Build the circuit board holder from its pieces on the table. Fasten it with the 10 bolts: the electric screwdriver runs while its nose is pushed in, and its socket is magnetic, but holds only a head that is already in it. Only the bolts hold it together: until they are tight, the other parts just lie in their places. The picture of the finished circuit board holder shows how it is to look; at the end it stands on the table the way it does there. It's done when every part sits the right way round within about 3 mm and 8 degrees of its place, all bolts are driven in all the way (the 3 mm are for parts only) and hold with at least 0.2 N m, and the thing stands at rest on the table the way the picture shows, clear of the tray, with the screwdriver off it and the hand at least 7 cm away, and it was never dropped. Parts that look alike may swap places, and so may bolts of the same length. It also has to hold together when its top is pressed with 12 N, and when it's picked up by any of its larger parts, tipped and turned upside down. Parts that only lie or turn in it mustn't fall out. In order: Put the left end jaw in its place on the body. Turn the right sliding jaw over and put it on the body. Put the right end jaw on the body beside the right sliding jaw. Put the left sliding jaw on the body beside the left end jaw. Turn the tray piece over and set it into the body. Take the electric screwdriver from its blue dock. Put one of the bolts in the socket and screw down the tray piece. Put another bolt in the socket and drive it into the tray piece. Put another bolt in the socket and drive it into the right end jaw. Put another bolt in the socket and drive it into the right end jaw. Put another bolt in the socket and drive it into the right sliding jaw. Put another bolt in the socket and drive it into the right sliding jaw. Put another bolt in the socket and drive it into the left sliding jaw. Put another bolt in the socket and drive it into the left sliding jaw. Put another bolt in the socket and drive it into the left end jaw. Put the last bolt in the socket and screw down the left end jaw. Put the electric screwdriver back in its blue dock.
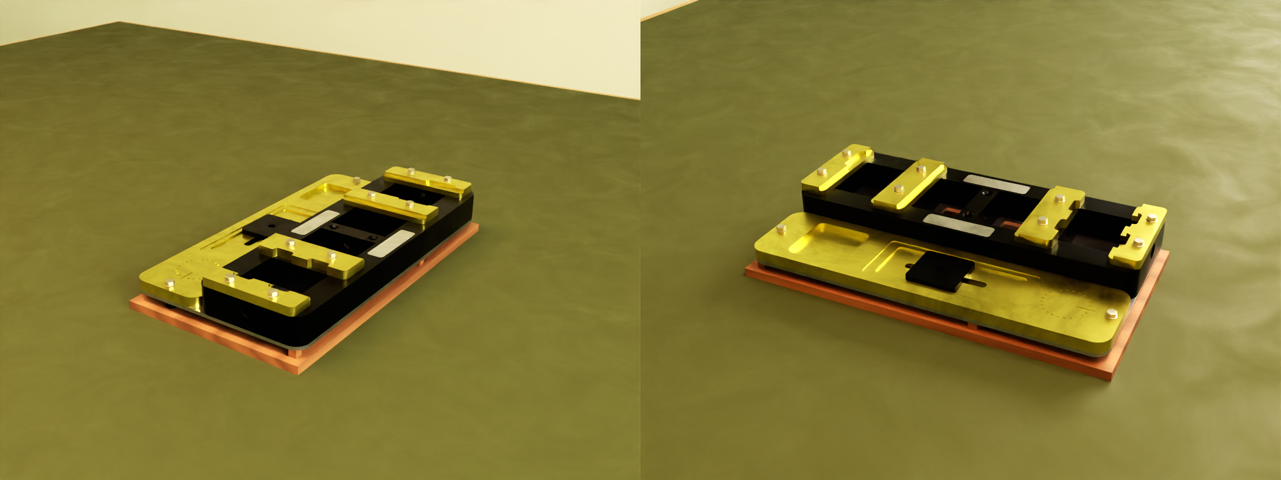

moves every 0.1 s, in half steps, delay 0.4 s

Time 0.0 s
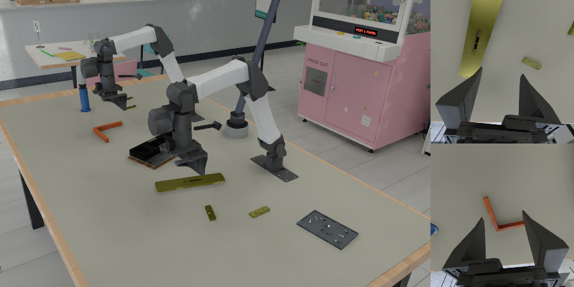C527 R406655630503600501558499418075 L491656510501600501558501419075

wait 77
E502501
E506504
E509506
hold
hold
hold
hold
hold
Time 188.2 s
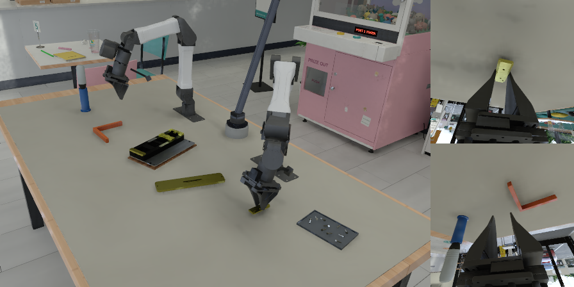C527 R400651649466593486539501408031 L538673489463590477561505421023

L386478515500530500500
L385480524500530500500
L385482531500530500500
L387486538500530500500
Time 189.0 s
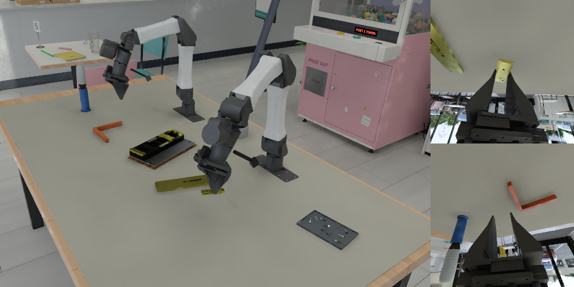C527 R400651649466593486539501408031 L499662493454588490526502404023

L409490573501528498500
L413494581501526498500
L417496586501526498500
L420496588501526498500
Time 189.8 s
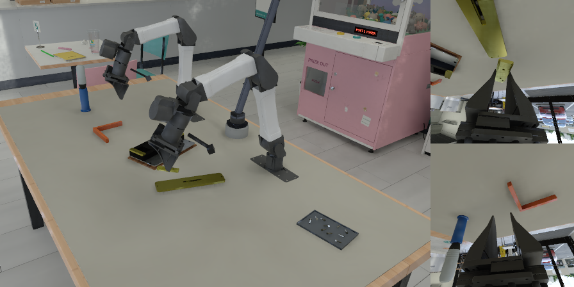C527 R400651649466593486539501408031 L465659519453588508489503401023

L454514610501524496500
L458516608501524496500
L462516608501524496500
L465516608500522493500
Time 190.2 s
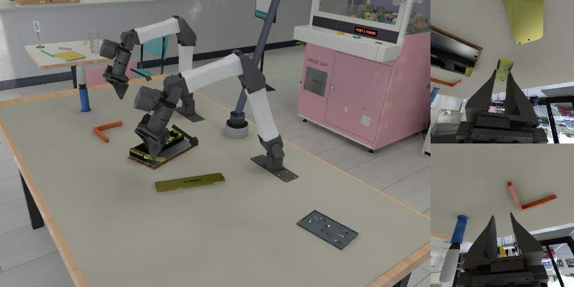C527 R400651649466593486539501408031 L453659538456588517473504404023

L472516608500522493500
L481518602499520494500
L493528583499516494500
L498538562499512494500
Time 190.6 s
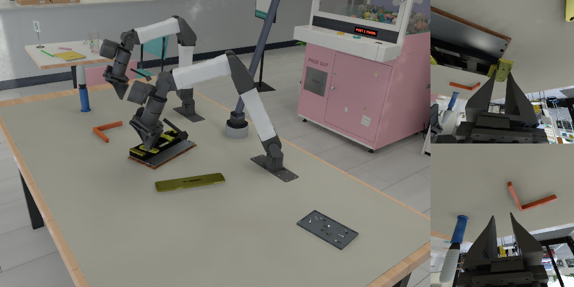C527 R400651649466593486539501408031 L446661558461589524458506409023

L497540539
L494534518
L500528507
hold
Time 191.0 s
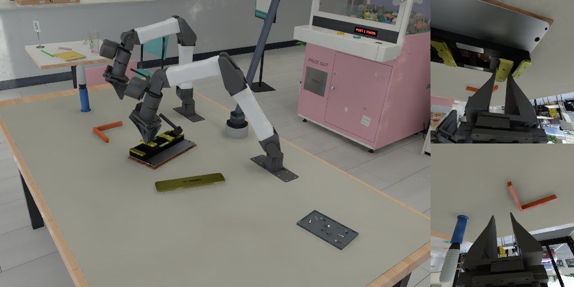C527 R400651649466593486539501408031 L444666574467590528448507415023

hold
hold
hold
hold
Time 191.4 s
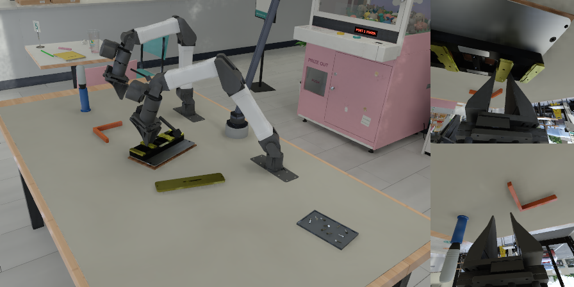C527 R400651649466593486539501408031 L443669576467590529447507416023

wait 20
L501512498
hold
hold
hold
hold
hold
hold
hold
hold
hold
hold
hold
L493510495502500501500
L487510494
L495518497503500500500
L505526496501500496500
L513536495500500490500
L524548490499500484500
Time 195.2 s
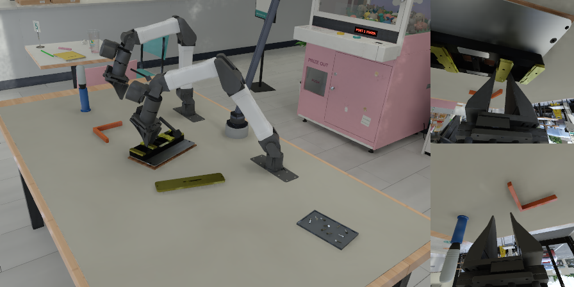C527 R400651649466593486539501408031 L443669576466589529447507416023

L534560490496500478500
L541566490496498475500
L526544494497500483500
L508520496499500494500
L506516495500500497500
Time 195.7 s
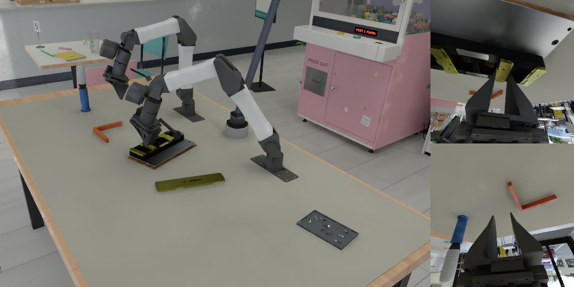C527 R400651649466593486539501408031 L443670576466589530447508416023

L505516496
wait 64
L505516496501500496515
L505516496501500496513
hold
L505516496498500496500
L503504495498500499500
L498474496499500502500
L498442496499498504536
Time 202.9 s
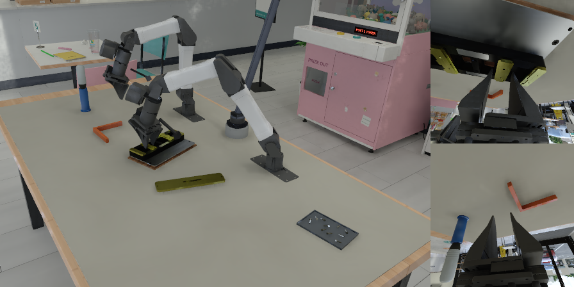C527 R400651649466593486539501408031 L443670576466589530447508416036

L500416486499494504500
L510414468499484502500
L532434437498472496500
L548460411497460490500
L559484400495454487500
L565504401496454482500
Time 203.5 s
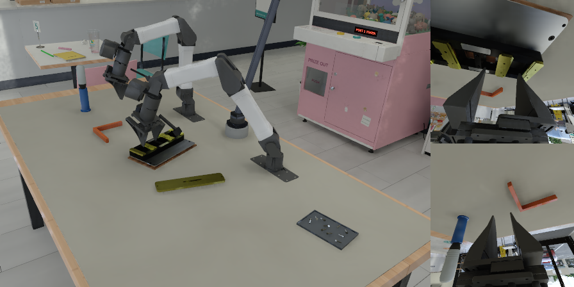C527 R400651649466593486539501408031 L444663575467590529448509415072

L574520406496452478500
L578526411497452476500
L584524413497452476500
L588520418497452476500
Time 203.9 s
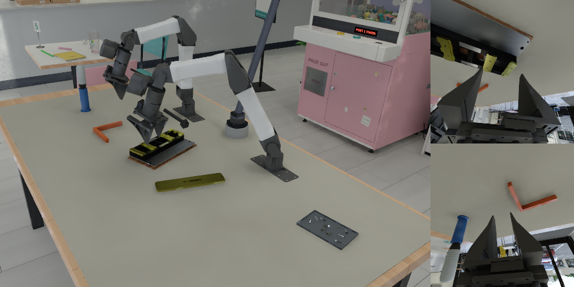C527 R400651649466593486539501408031 L452658559467593519471509405072

L592520426497452476500
L592524436499454474500
L587528449500458476500
L577526461501466478500
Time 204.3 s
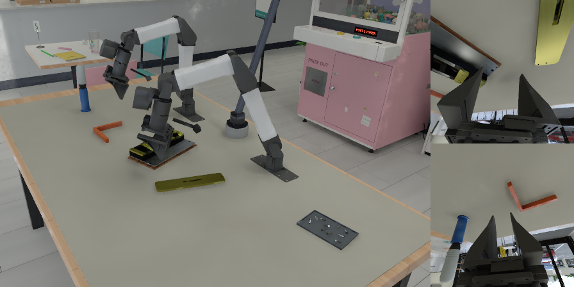C527 R400651649466593486539501408031 L465664542478597509502509400072

L556520476500476483500
L536510484500484490500
L520504492
hold
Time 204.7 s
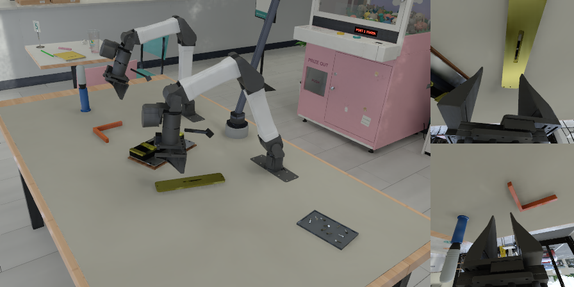C527 R400651649466593486539501408031 L481669531492600504531506405072

hold
hold
L504496498
hold
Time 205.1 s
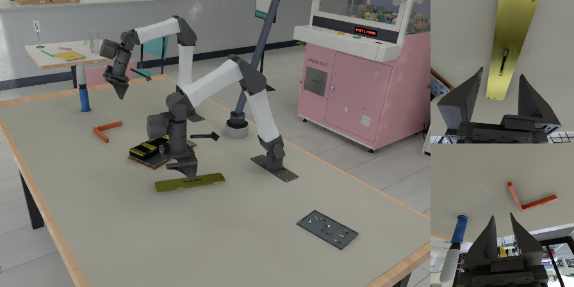C527 R401651649466593486539501408031 L486672528498600504538504408072

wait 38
L504500498498498499500
L504514498501500498500
L504530498
L501540498
L501540498502502497500
L503536500
L504530501
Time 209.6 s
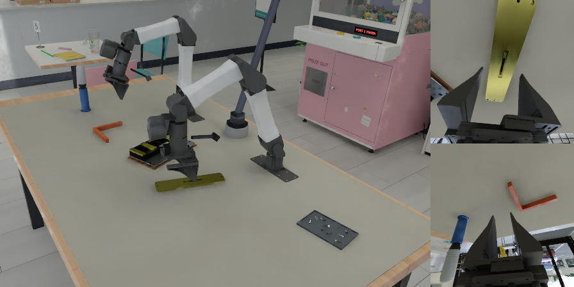C527 R401651649466593486539501408031 L486673528497600504538505408072

L504526501
L503524500501500498484
L504520501
L504516501
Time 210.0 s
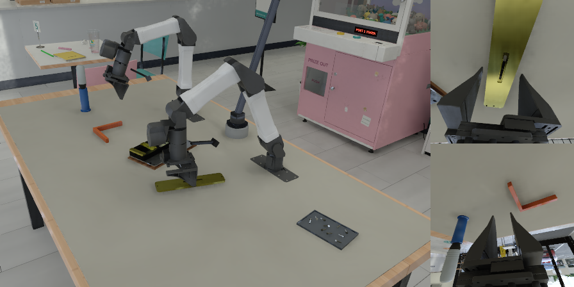C527 R401651649466593486539501408031 L486679528498600504538505408072

hold
L504512501502500497460
L504512501502500497460
L506512499502500497490
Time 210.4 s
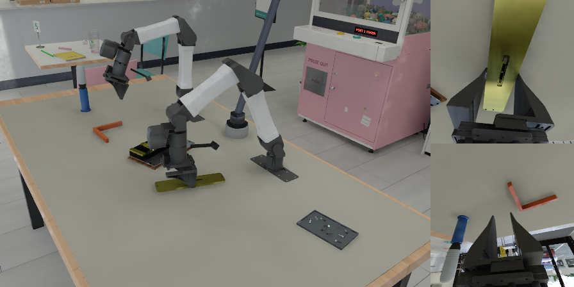C527 R401651649466593486539501408031 L486680528498600504536504407056

L504512498501500498490
L504512498501500498490
hold
L506514499502500497500
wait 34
R501494491495500504517 L501500498501500498500
R510490473489494505500 L497474498498500503500
R519484449477486508500 L490446500497500508500
R530480423466476513500 L482418504498498513500
R539474410458470514500 L465404515500492524500
